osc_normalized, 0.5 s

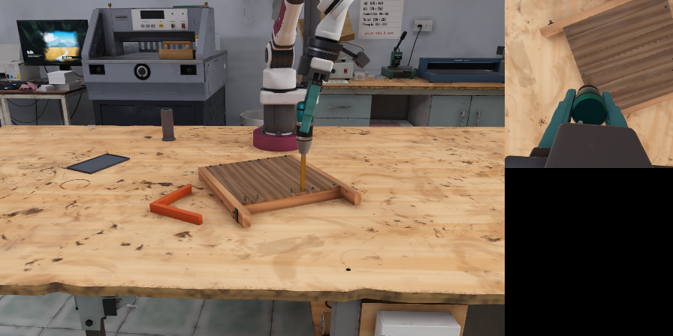R 483 42 183, 0 -22 -98, -100 0 0, 35. Camera 1349 -32 384, -94 -4 -33, -4 100 -1

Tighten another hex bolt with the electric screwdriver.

[0.000, -0.083, 0.043, 0.132, -0.005, 0.001, 0.36]
